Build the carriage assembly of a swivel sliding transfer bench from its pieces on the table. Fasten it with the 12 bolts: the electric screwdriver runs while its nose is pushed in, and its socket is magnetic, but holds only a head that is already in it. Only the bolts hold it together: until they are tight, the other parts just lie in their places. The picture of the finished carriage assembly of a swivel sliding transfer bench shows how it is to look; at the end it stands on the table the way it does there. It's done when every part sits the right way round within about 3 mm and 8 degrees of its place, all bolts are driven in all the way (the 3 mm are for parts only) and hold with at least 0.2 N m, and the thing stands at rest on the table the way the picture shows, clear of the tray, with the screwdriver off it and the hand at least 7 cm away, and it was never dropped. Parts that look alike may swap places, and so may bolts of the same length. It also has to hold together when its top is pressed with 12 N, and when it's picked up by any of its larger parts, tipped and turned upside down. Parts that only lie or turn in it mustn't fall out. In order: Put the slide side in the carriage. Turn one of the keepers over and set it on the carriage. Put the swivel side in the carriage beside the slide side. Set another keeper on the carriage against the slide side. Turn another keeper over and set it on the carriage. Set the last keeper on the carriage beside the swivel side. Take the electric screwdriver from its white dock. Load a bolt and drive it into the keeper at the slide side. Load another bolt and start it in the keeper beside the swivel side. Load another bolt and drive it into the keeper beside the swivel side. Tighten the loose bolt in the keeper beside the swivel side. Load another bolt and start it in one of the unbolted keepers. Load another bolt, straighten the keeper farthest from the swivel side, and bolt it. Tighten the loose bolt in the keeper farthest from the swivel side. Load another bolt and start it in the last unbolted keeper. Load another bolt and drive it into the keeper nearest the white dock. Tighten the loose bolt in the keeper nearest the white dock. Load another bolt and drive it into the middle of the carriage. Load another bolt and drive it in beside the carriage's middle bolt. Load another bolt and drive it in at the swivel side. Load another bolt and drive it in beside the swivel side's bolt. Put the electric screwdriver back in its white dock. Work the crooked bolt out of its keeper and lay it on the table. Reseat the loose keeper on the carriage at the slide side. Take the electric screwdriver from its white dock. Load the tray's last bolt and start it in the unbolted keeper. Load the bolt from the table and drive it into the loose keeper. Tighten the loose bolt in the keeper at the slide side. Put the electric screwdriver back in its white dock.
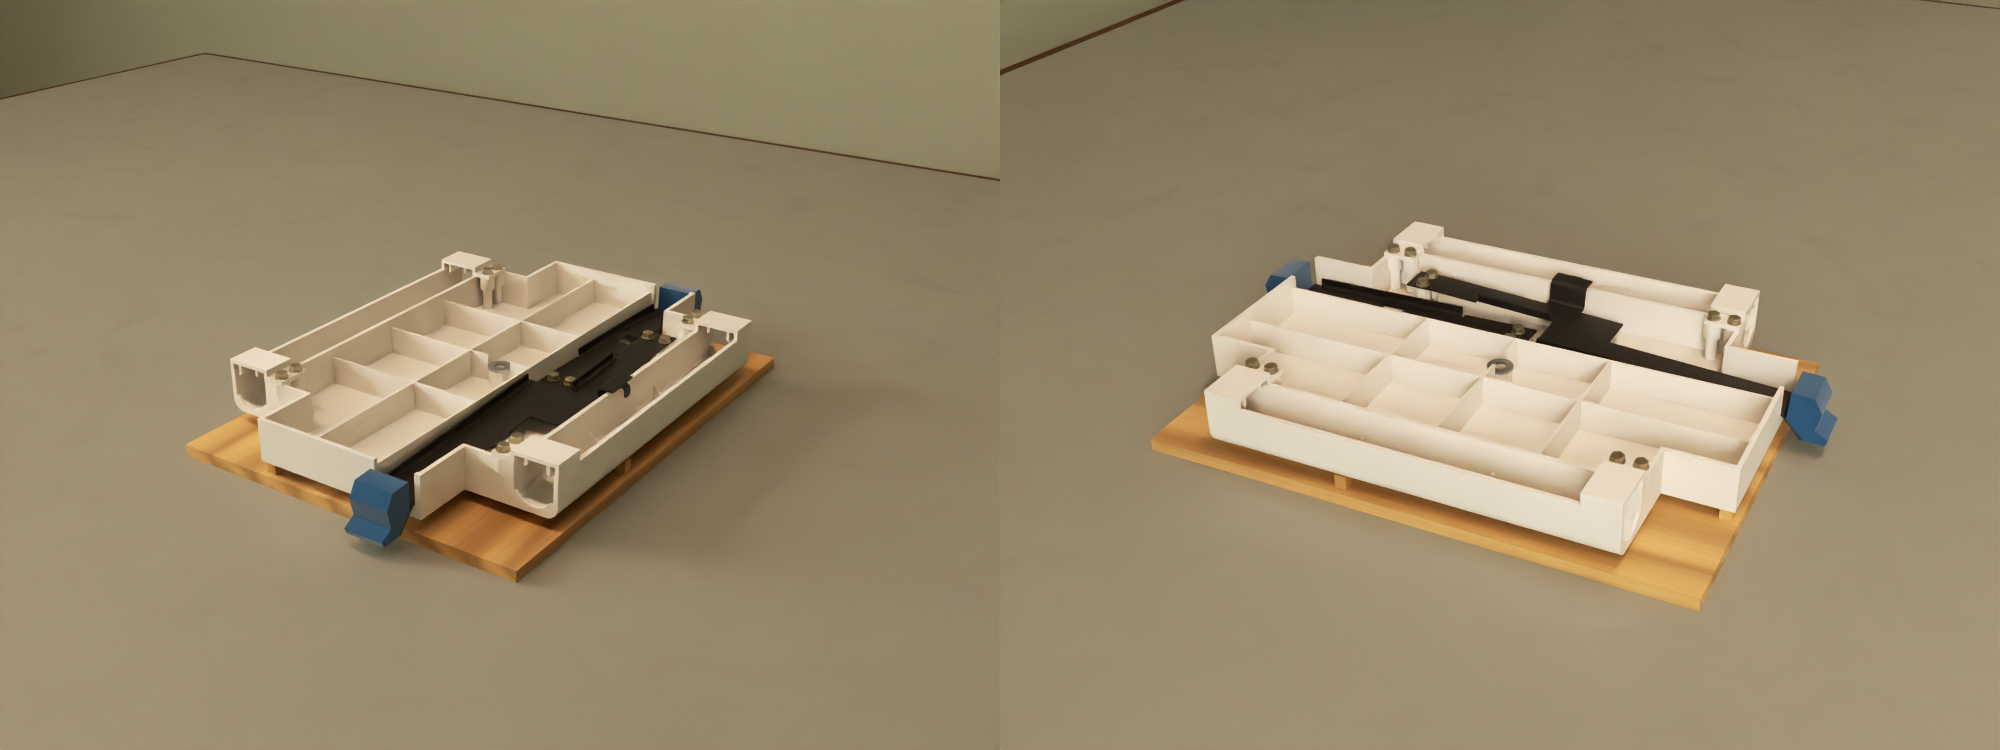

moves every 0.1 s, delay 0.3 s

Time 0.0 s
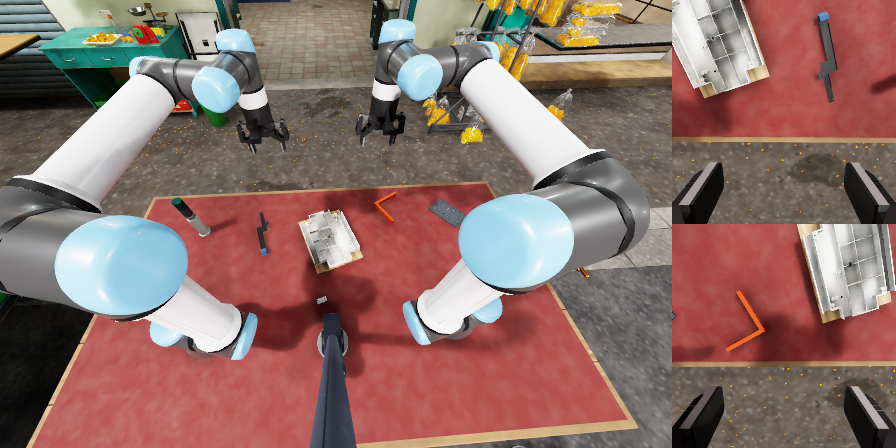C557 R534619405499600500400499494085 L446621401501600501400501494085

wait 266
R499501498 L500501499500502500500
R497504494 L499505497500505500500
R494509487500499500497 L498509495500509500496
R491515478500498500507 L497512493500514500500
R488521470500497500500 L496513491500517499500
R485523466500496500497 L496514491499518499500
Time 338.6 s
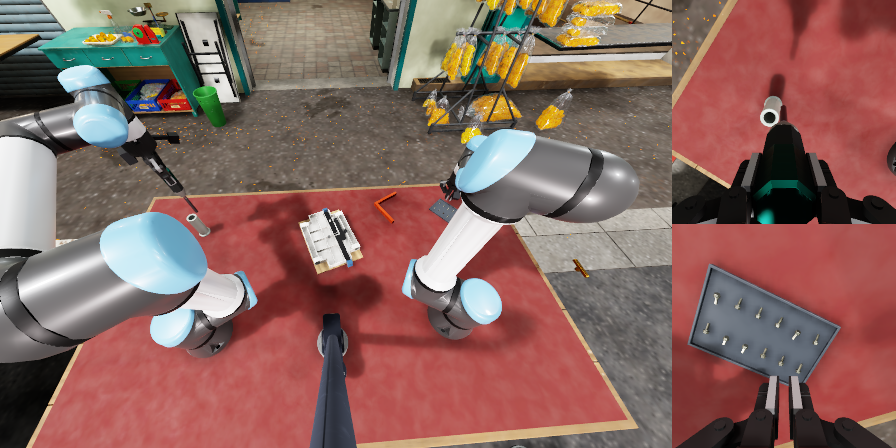C557 R627694412508599507411504545007 L369631381500600501560501420033

R498506498503518499500 L540500501501518499500
R498507498503518500500 L540501501501519499500
R498513499503514500500 L539501501500518500500
R498523499502511499500 L540500501500518500500
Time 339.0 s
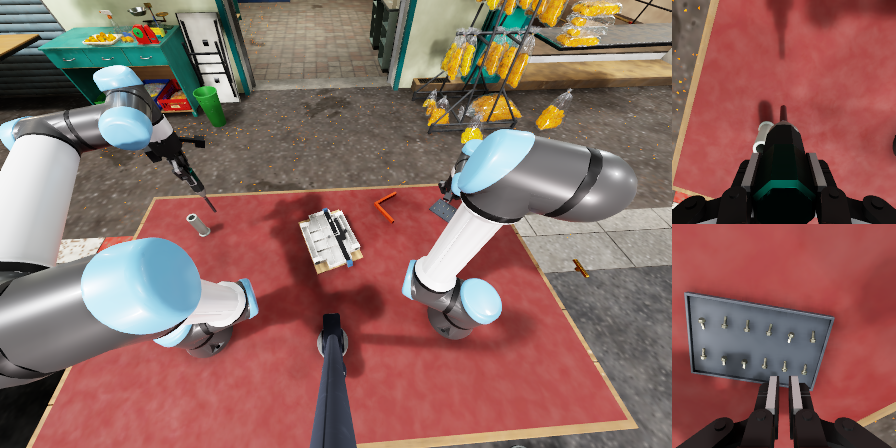C557 R626697411511599508427503568007 L387632381501600501536501407033

R499526499501507499500 L541500501500518499500
R500521499501503500500 L541501500500518499500
R500512499 L540501500500518499500
L539501502500518499500
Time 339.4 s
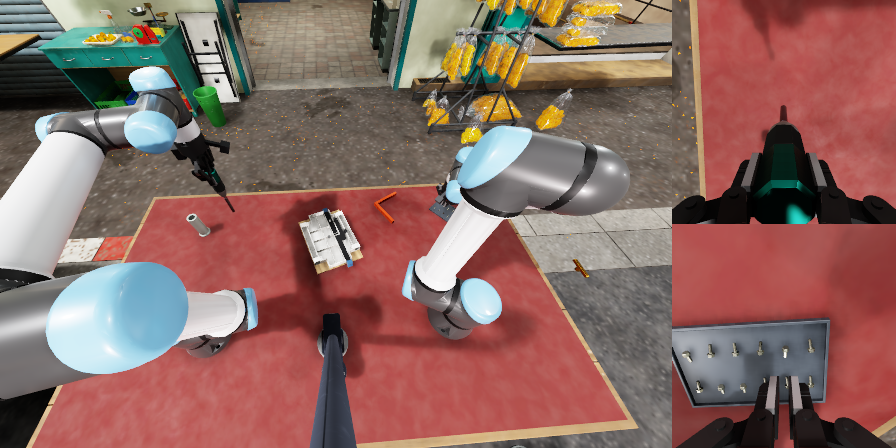C557 R626705411514599509440501580007 L405632382501600501509501400033

R501500501 L539501502500518499500
L540500501500518500500
R500500500 L541500501500518500500
L541500501500518499500
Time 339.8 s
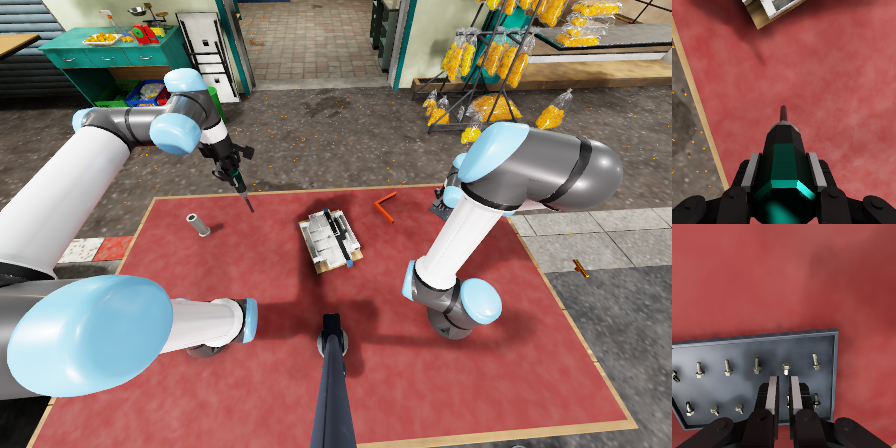C557 R626708411513599509440501580007 L425633382501600501478501403033

L541499501500518499500
L542499500500518499500
L541500500500518499500
L539500499500518499500
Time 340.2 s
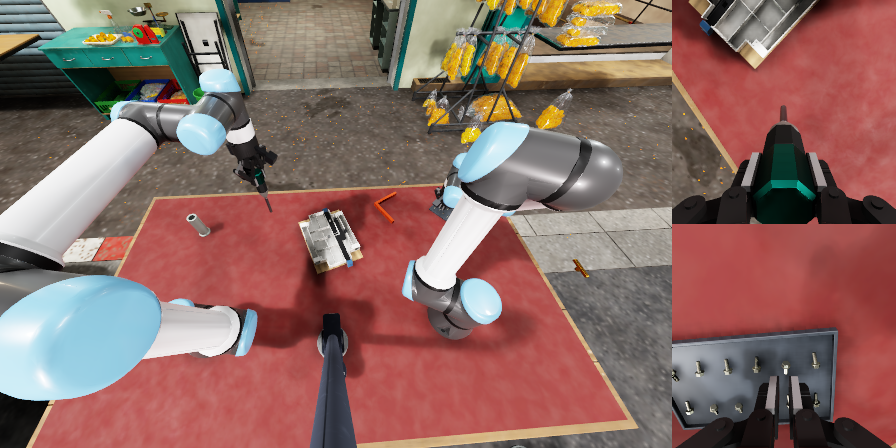C557 R626708411513599509440501580007 L441633382501600501455501411033

L539500500500518499500
L540501501500518499500
L541501502500519499500
L540500502500518500500
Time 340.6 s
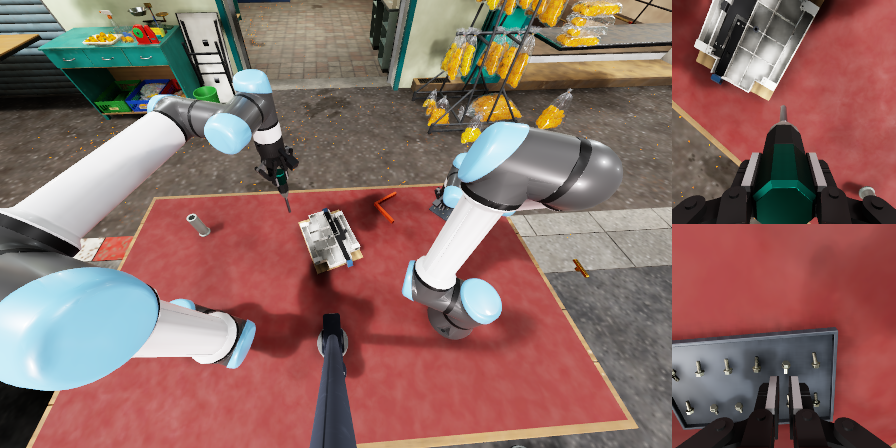C557 R626708411513599509440501580007 L459634381501600500432501427033

L539500502500518500500
L539500501500518499500
L540501501499518499500
L540502501500518499500
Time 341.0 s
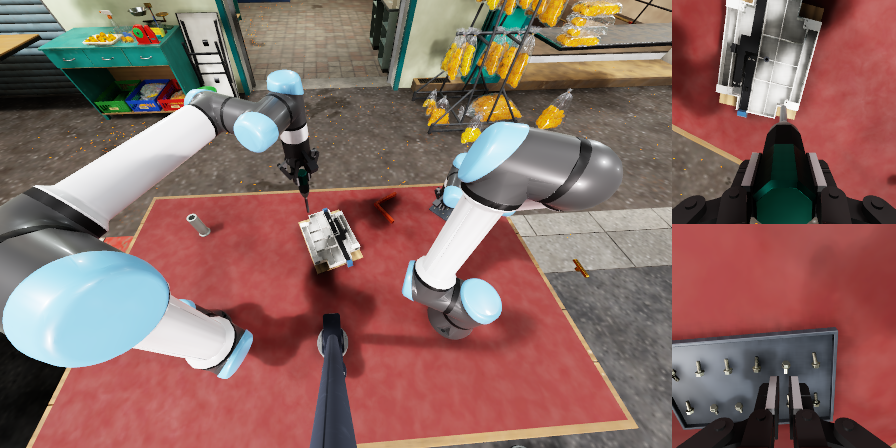C557 R626708411513599509440501580007 L479634382501600500412501452033

L539502501500518499500
L540500501500518499500
L539501501500518500500
L540501500500518500500
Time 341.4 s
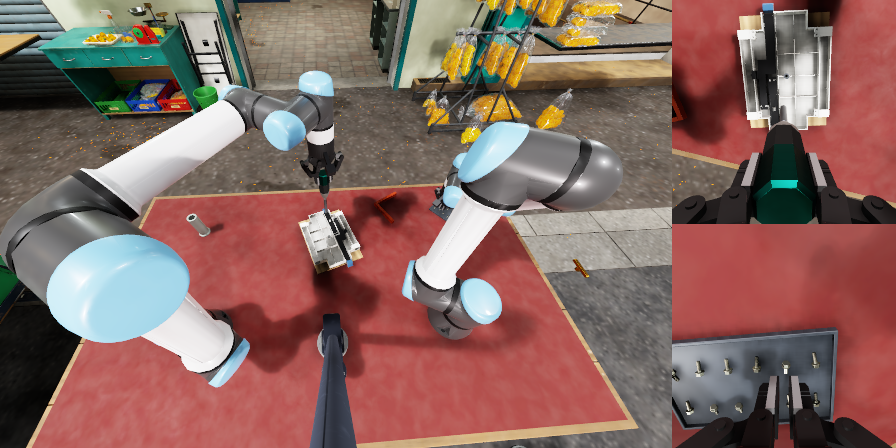C557 R626708411513599509440501580007 L495635382501600500403501475033

L540501501500518499500
L539501502500518499500
L540501501500518499500
L541501500500518500500
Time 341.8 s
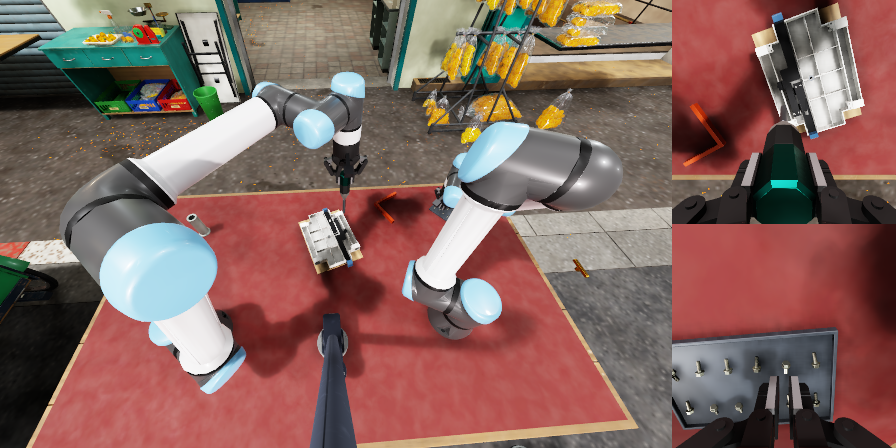C557 R626708411513599509440501580007 L512636382501600499400501502033

L539501500500518500500
L538500501500517499500
L533499500500514499500
L524499500500510499500
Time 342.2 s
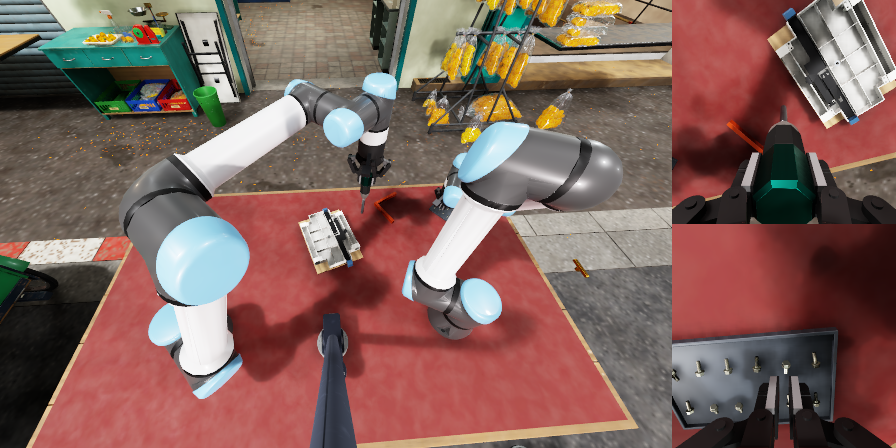C557 R626708411513599509440501580007 L530637382500600499404501529033

L512500501500506499500
hold
L500499500500500500500
hold
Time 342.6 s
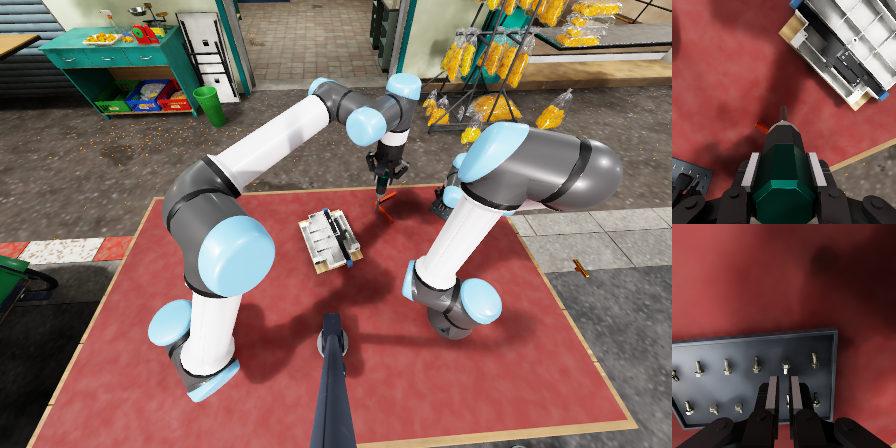C557 R626708411513599509440501580007 L540637382501600499411501545033

hold
R500500500 L500499500
hold
hold
hold
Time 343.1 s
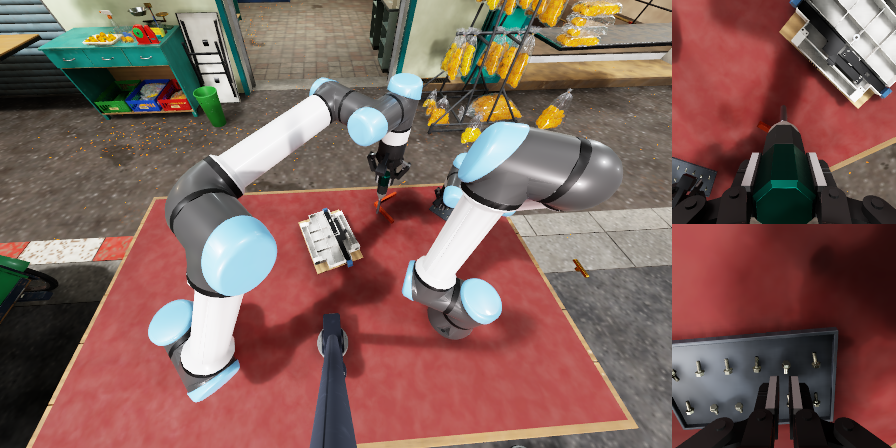C557 R626708411513599509440501580007 L541637382501600499411501545033

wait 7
R500501500
R500502501501502501500
R499503501
R499503500
R500502500
R500502500
hold
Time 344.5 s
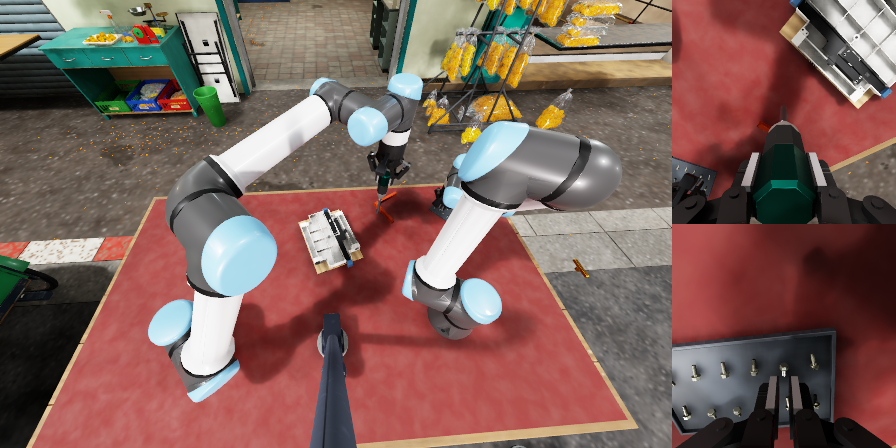C557 R625709411513599510442499581007 L541637382501600499411501545033

R500501500
R500502500
hold
R500501500
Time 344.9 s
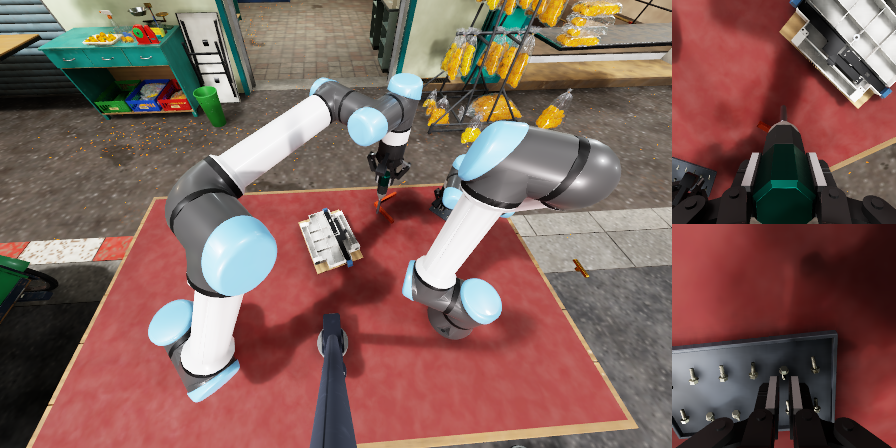C557 R625710411513599510442499581007 L541637382501600499411501545033

R500501500
R500502500
R500502500500500501493
hold
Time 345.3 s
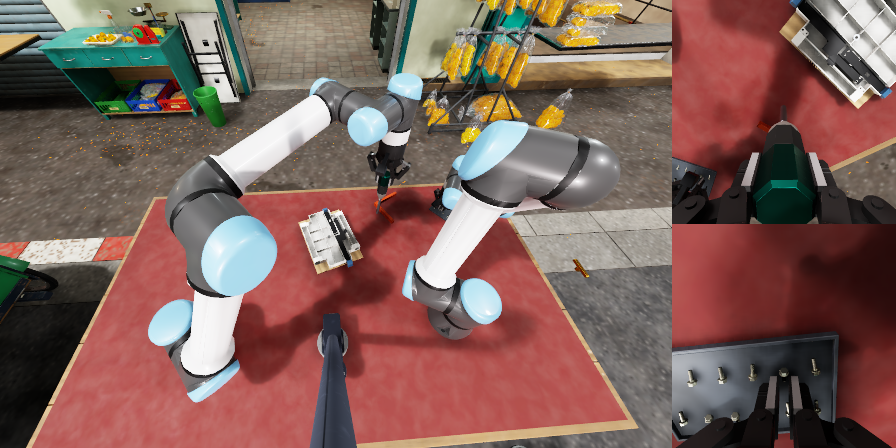C557 R625711411513599510442499581007 L541637382501600499411501545033

R500502500500500500500
hold
hold
hold
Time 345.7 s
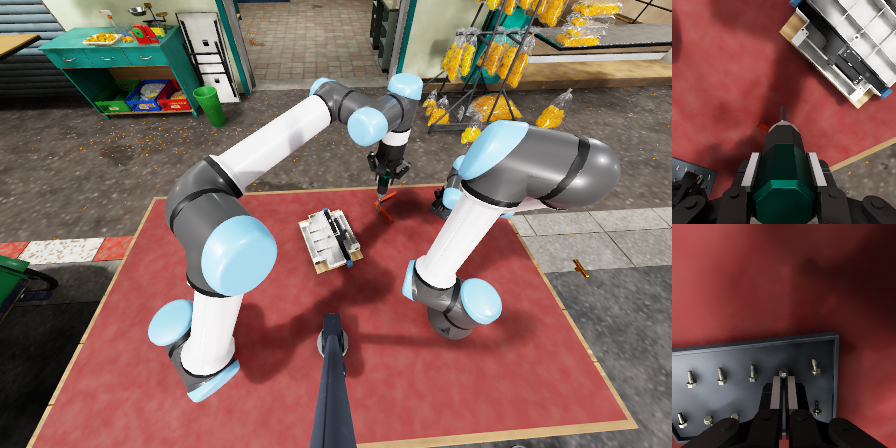C557 R625711411512599510442499581002 L541637382501600499411501545033

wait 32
R500498500
R500492499
R498481499499500500500
R496470499498499501500
R488470498494498504500
R477479495489496507500
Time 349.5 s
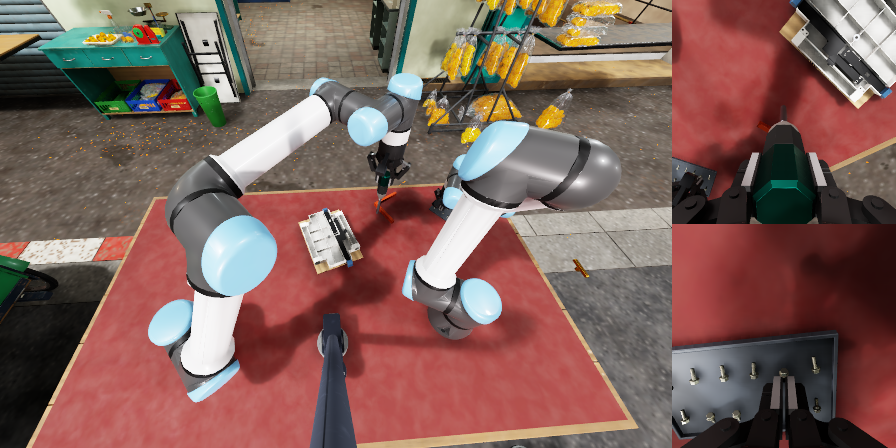C557 R625708410512599510442499581002 L541637382501600499411501545033

R468487493486495508500
R465493493485494509500
R465496493485494510500
R465497492485495511500
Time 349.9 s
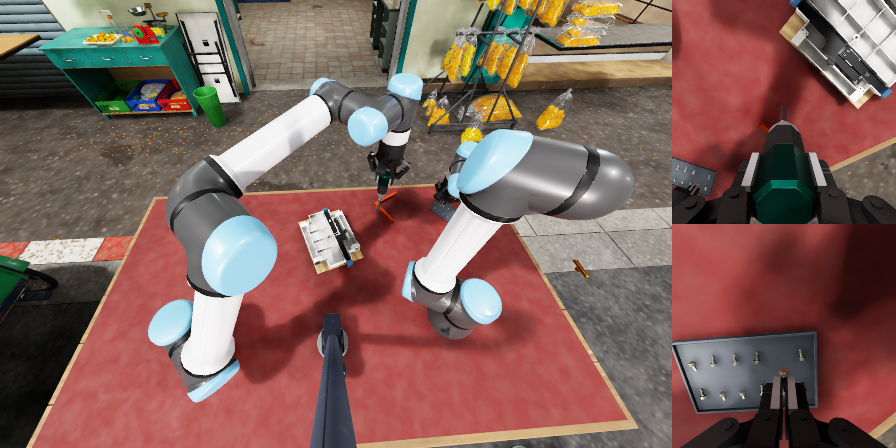C557 R618697409506600499438504578002 L541637382501600499411501545033

R463497492484495511500
R463498492484494511500
R464498492485494511500
R464498493485495511500
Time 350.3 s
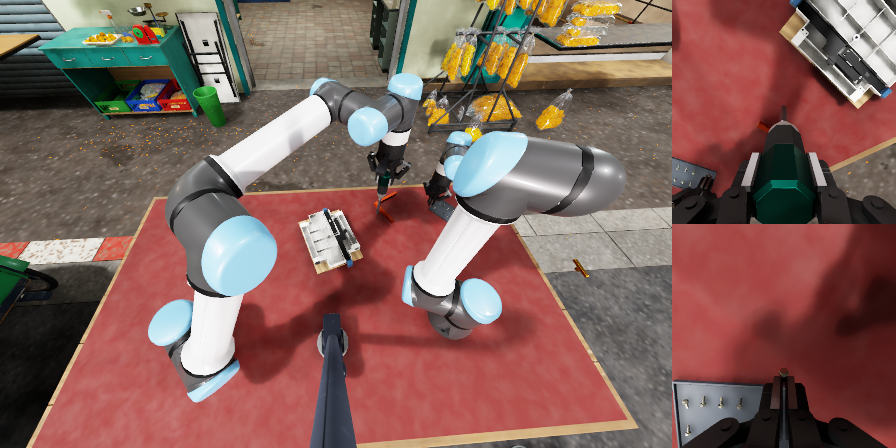C557 R603695406493597478431511571002 L541637382501600499411501545033

R464497493485496512500
R463498493485496513500
R463497493486496513500
R463497492486496513500
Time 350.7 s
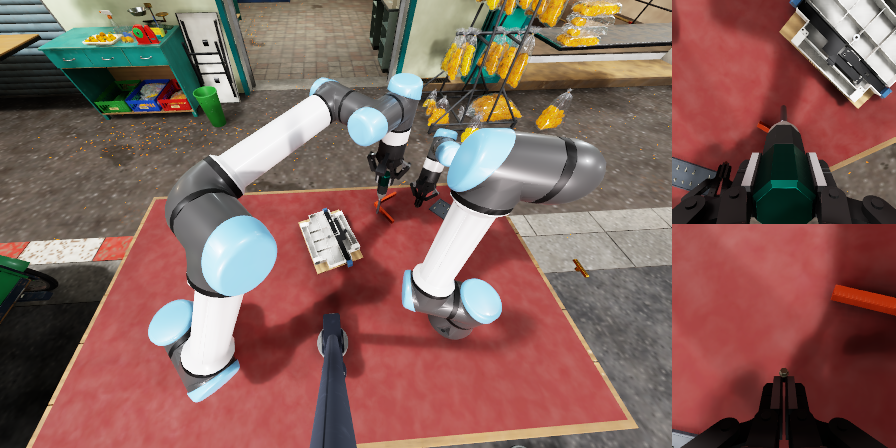C557 R585694402479586454422514561002 L541637382501600499411501545033

R463496492486496513500
R464496492486496514500
R465497493486497514500
R463497493486497514500
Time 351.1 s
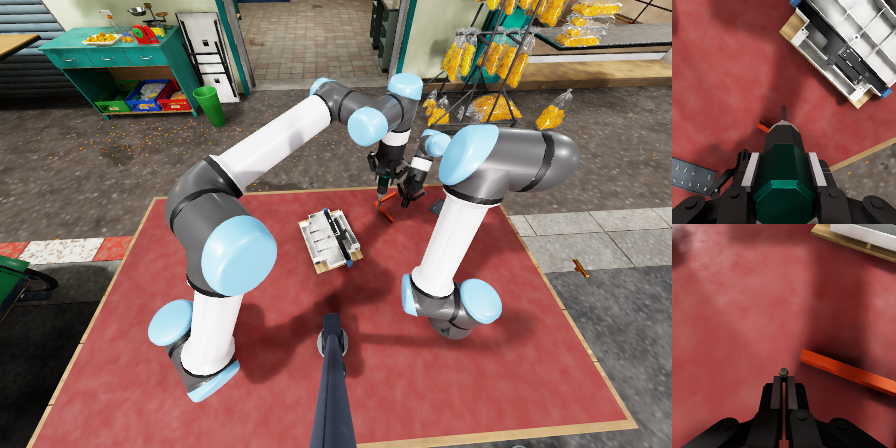C557 R571692400470573439417511555002 L541637382501600499411501545033

R464497491486497513500
R465497489487497512500
R470498484490498510500
R476499478494499506500
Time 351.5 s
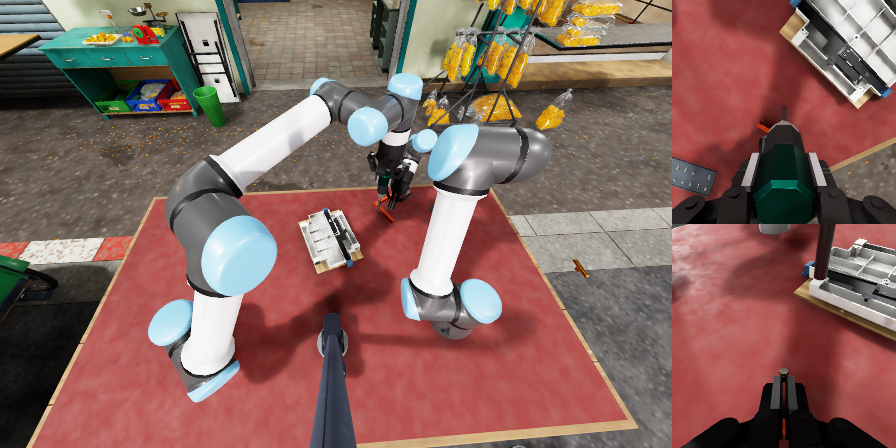C557 R555691396461553425412504548002 L541637382501600499411501545033

R483500478497500503500
R489499482 L500499500
R494500489
R497500495
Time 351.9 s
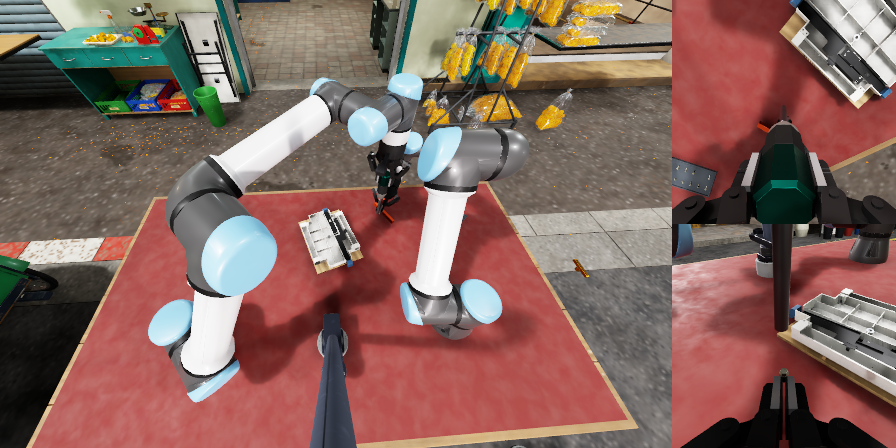C557 R544690389459539418411500545002 L541637382501600499411501545033

hold
hold
hold
hold
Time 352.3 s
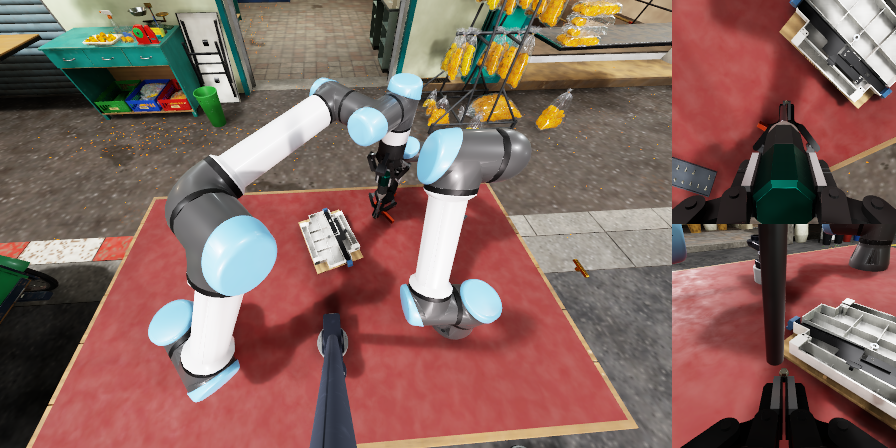C557 R541690385458538418411500545002 L541637382501600499411501545033

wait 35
L499500500
L496506498
L494508497
L495503498
hold
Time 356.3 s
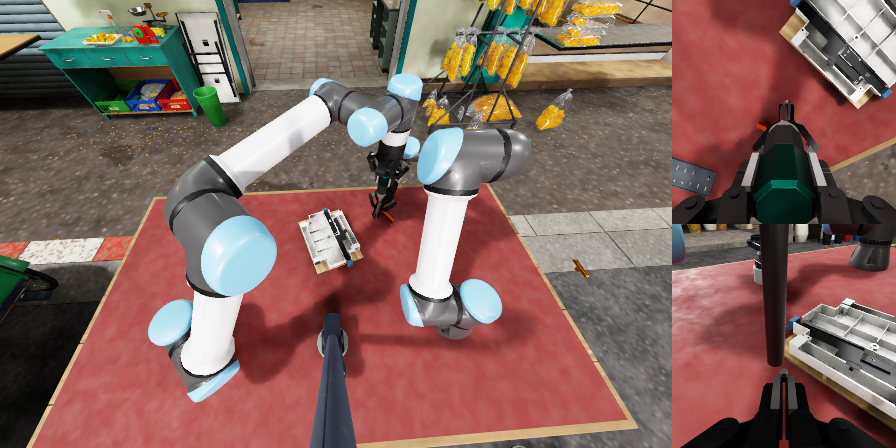C557 R541690385458538418411500545002 L539638381501600499411502545033

hold
L500500500
hold
hold
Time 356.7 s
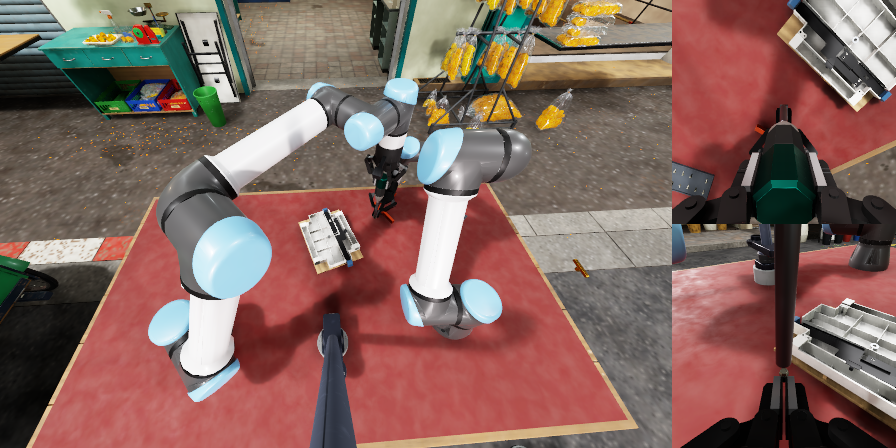C557 R541690385458538418411500545002 L539639381501600499411502545033

L500499500
L500500500
hold
hold
L500500500
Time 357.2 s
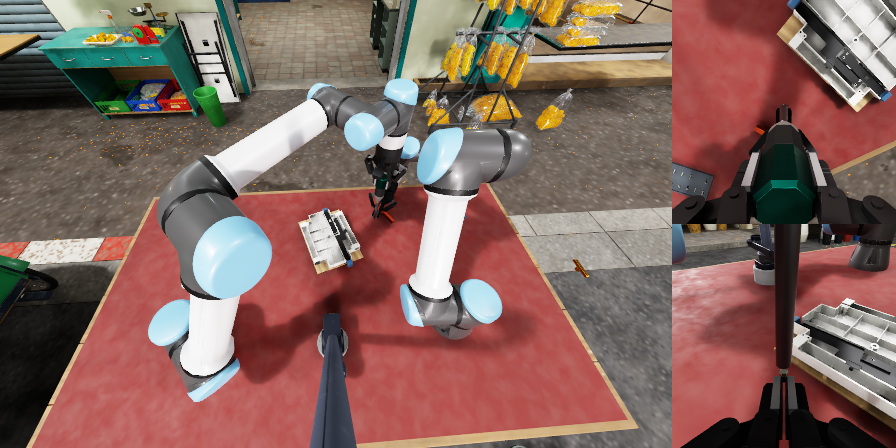C557 R541690385458538418411500545002 L539639381501600499411501545033

hold
hold
hold
L500500500
hold
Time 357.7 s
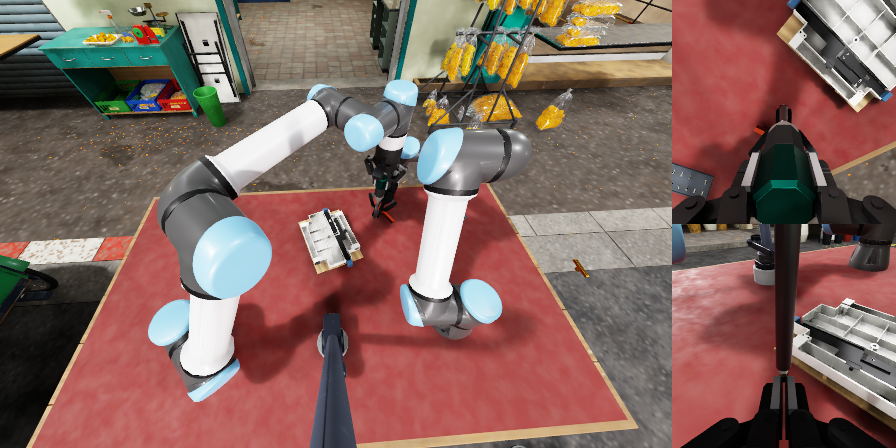C557 R541690385458538418411500545002 L539640381501600499411501545033

hold
L500500500
hold
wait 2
L500500500
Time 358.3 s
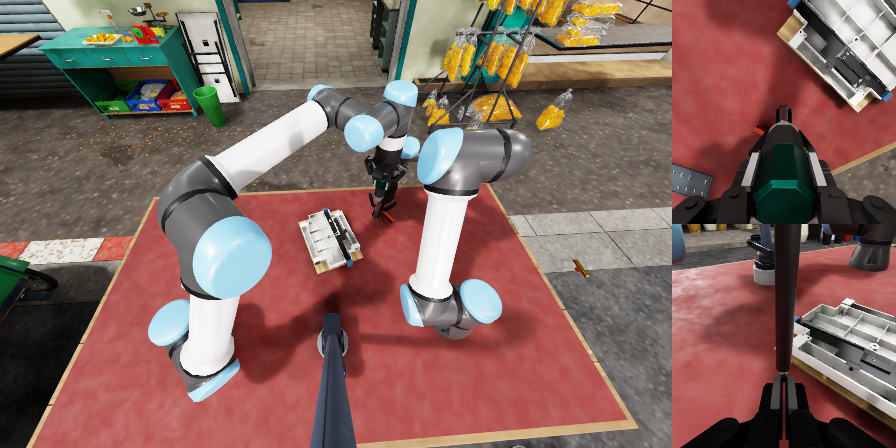C557 R541690385458538418411500545002 L539640381501600499411501545033

hold
hold
L500500500
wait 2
L500500500500498500500
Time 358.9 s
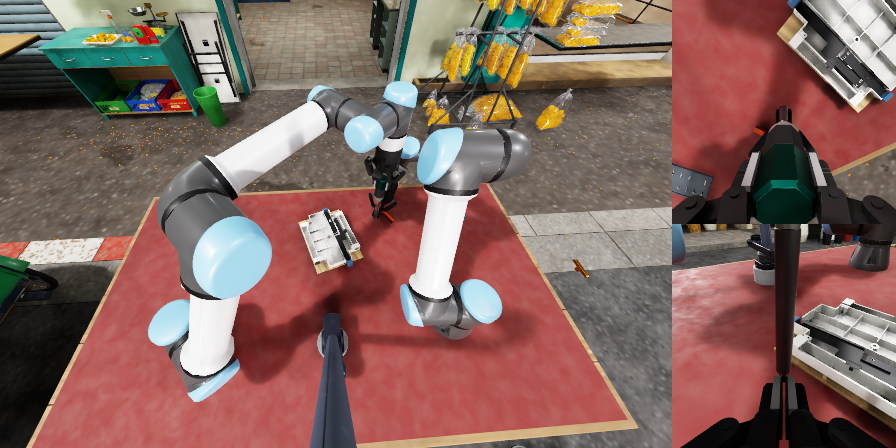C557 R541690385458538418411500545002 L539641381501600499411501545033

L500500500500492500500
L500499500500485500500
L500499499500482500500
L501500499500482500500
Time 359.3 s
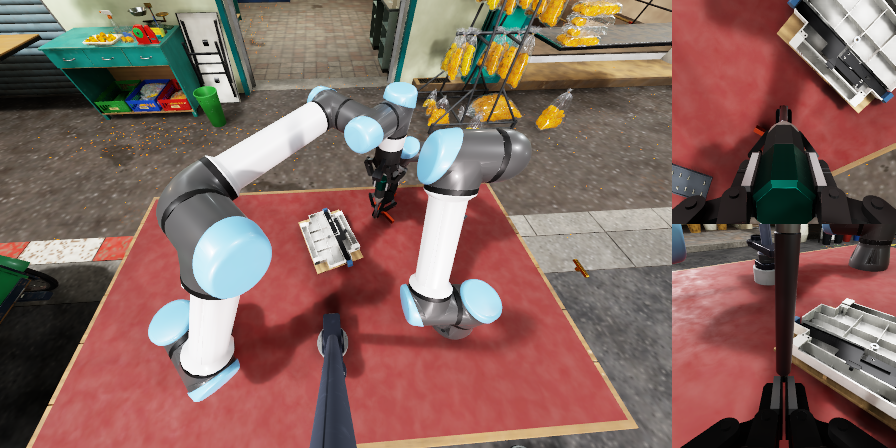C557 R541690385458538418411500545002 L539641381501600499409501542033

L501500500500482500500
L501500500500482500500
R500499500 L500501500500482499500
L500501500500486499500
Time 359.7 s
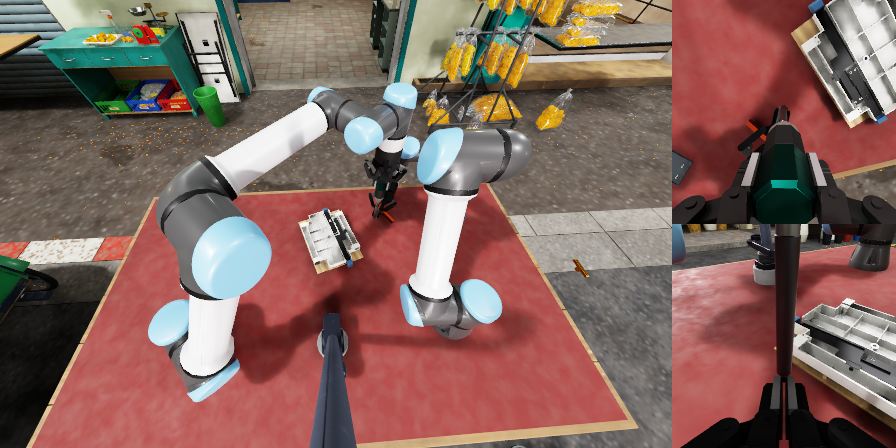C557 R541690385458538418411500545002 L539641381501600499401501517033

L500500500500499500500
L500501500500512500500
L500501500500517500500
L500500500500519500500
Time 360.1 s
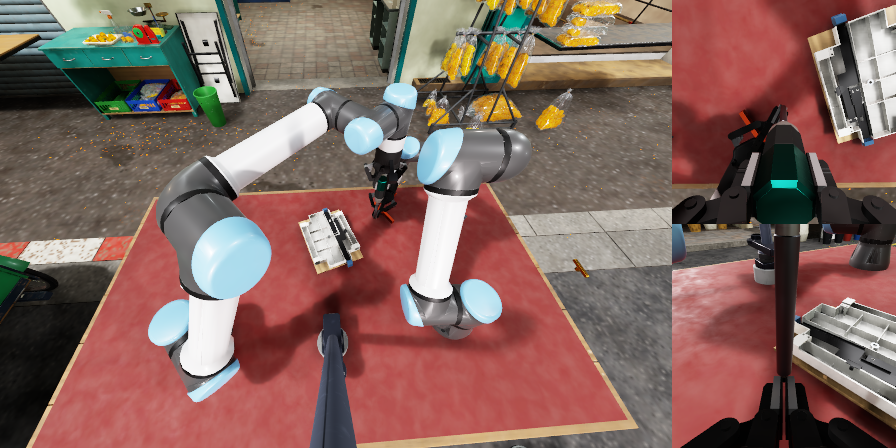C557 R541690385458539418411500545002 L539641381502600499400501495033

L500500500500519500500
L499500500500518500500
L499501500500518500500
L500500500500518500500
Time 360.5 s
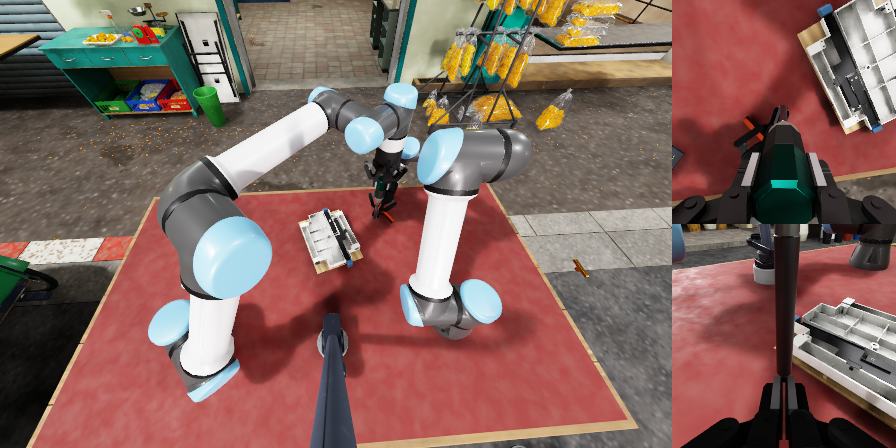C557 R541690385458539418411500545002 L539641381501600499402501521033

L500500501499518500500
L500499501500518500500
L500499500500518500500
L500499500500518500500
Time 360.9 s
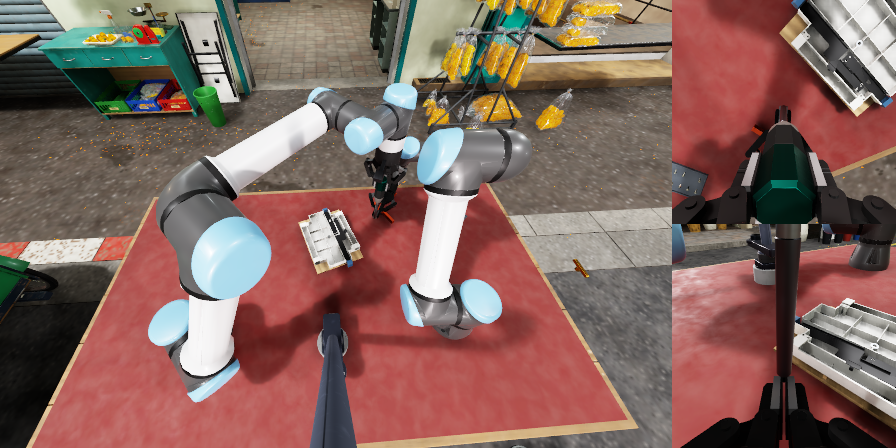C557 R541689385458538418411500545002 L539641381501600499413501550033

L499500500500518500500
L499500500500518500500
L500500500500518500500
L500499501499516500500
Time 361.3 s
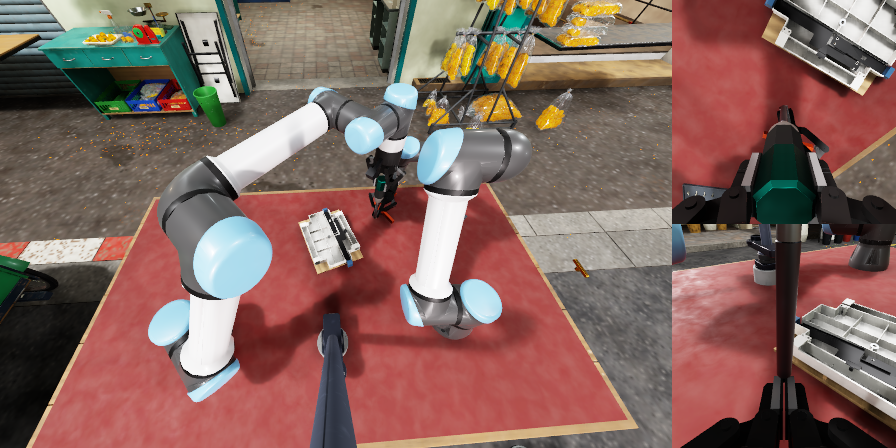C557 R541689385458538418411500545001 L539642381501600500430501572033

L500499500499509500500
L500500500500503500500
hold
hold
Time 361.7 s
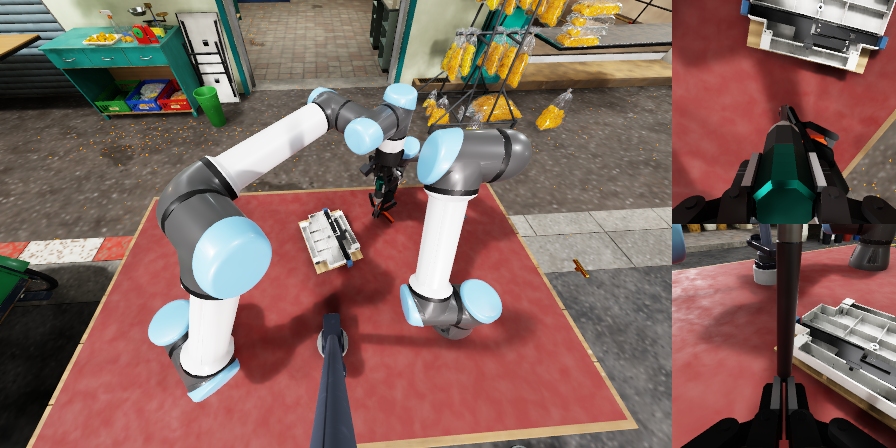C557 R541689385458538418411500545001 L538641382501600499447501585033

hold
hold
hold
hold
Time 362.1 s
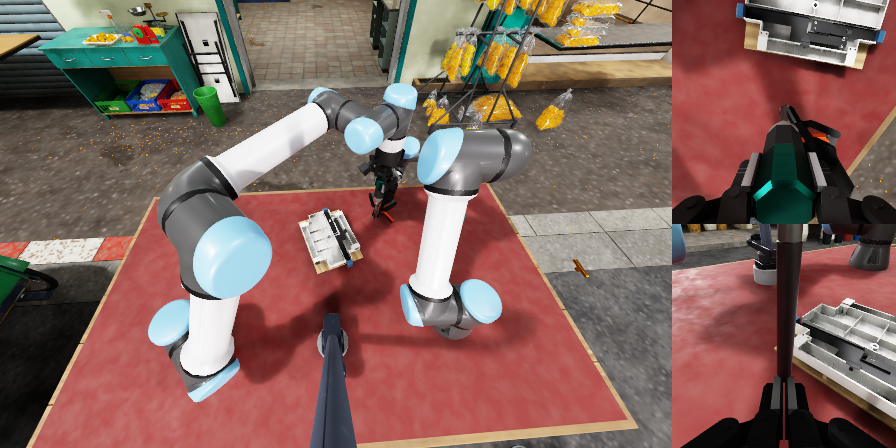C557 R541689385458538418411500545001 L539641382501600499448501586033

L500499500
hold
R500500501500500500514 L500498500
R500500500500500500506
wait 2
L499496499
L499492498
R501500503 L497488493
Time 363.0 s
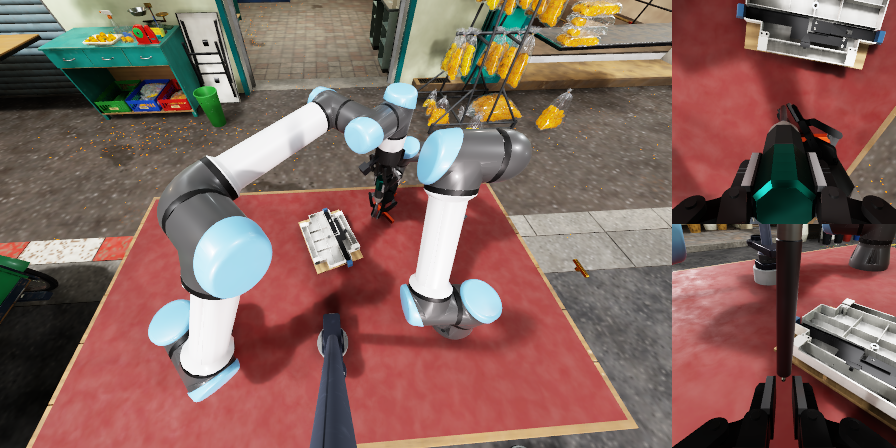C557 R541689385458538418411500545012 L539641382501600499448501586033

R503500507 L493488486
R504500508 L493490486
R502500504 L496495492
hold
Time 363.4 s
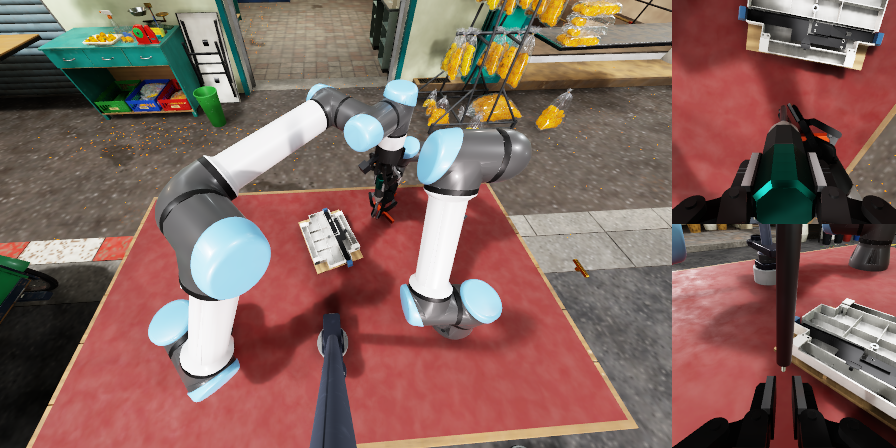C557 R542689386458538418411500545012 L537637378501600499448501586033

L500499500
hold
hold
hold
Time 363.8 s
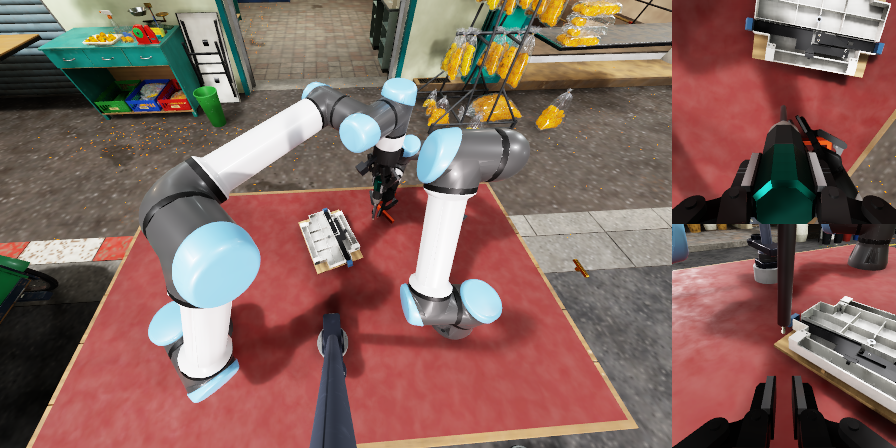C557 R542689387458538418411500545012 L536636376501600499448501586033

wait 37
R502500504 L498500498500497500500
R505499509 L494503494500494500500
R506500504504500501500 L488506489500490500500
R506501491510499502500 L482508484500485500500
R504501478514498502500 L479509481499483501500
R502501469517498502500 L478510479499482501500
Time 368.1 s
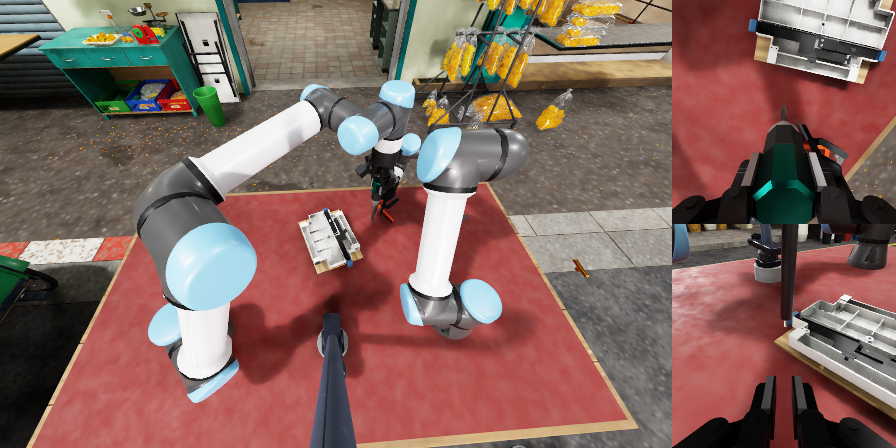C557 R544689389458540419411498545012 L533638374501600499441501581033

R500502464519498502500 L479511479500482501500
R500501464519498502503 L479510480500482501500
R500501464518498502500 L481513483499484501500
R500501463518498502500 L484518486499488501500
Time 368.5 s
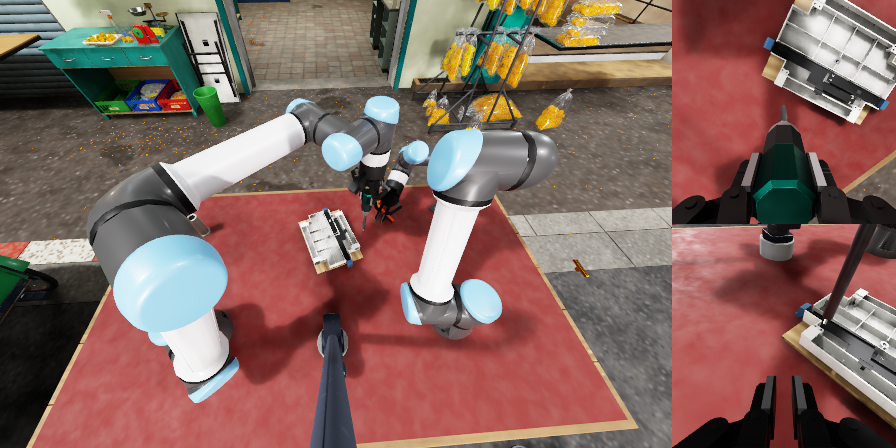C557 R545690377458557429410484540012 L524643365500600499421501561033

R498501464518498502496 L490520491500492501500
R497501466518498502500 L496516496
R495501468518497501500 L499510498
R492500470518497501500
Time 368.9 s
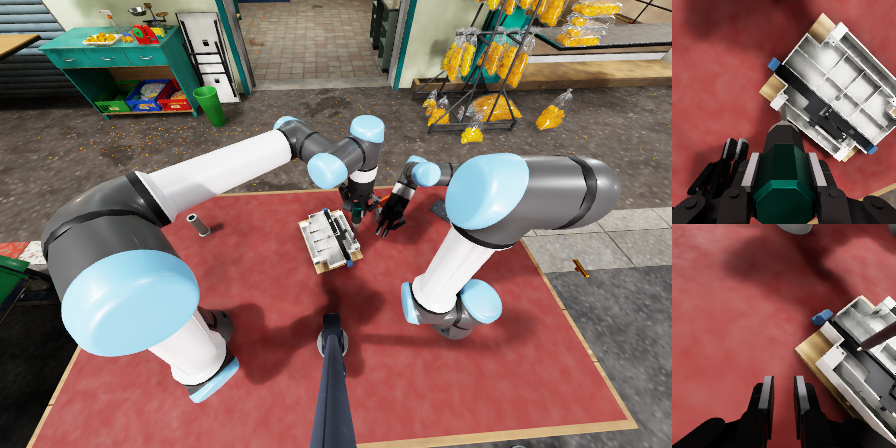C557 R544691361458572445410471532010 L517651359500600498411501545033

R489500473518497500500 L500500500
R487501475518497500500
R484500477518496499500 L500499500
R480500480517496499503
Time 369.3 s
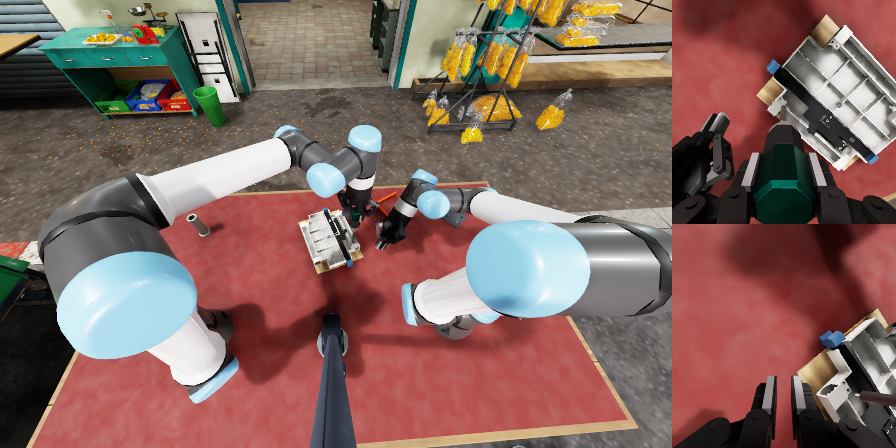C557 R540691346459585467409463517011 L517654359500600498411501545033

R478500484517496498500
R476501487517496498500
R473501490518496498496
R472501492517496497500
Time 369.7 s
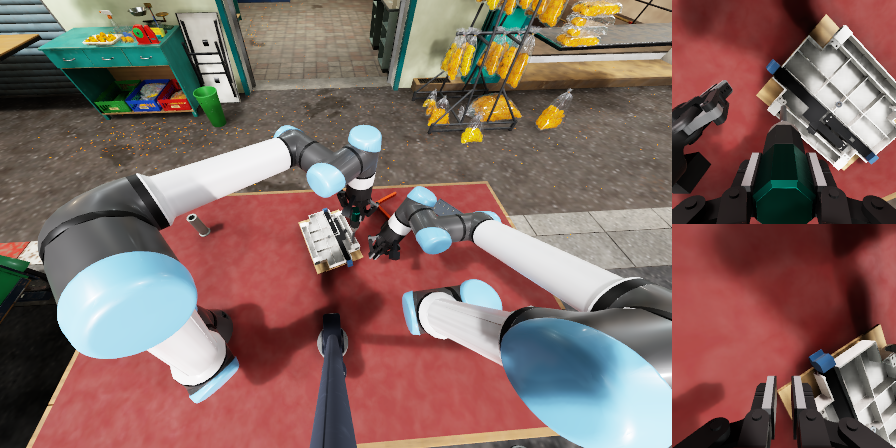C557 R533692338462591485407462503014 L517654359500600498411501545033

R470500495516495496500
R467500498516495496500
R465501500517496496500
R464502501517496496500
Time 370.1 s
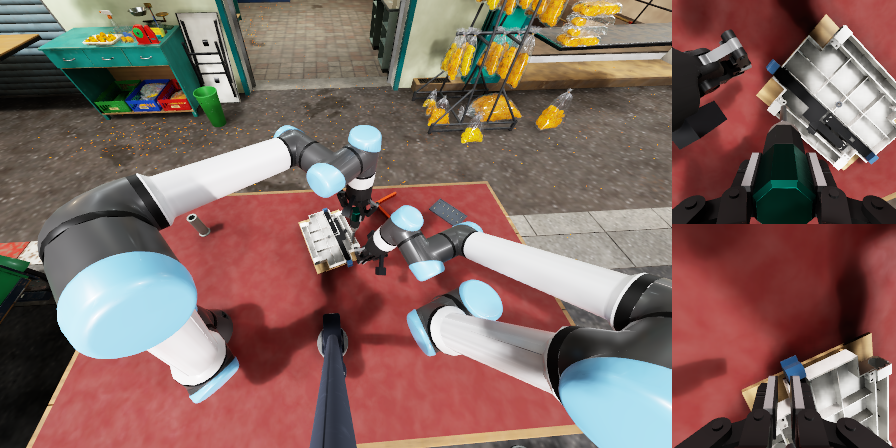C557 R520692335468595506406469487009 L517654359500600498411500545033

R463502501517495495500
R462501502517495495500
R461501503517495495500
R461501503517495495500
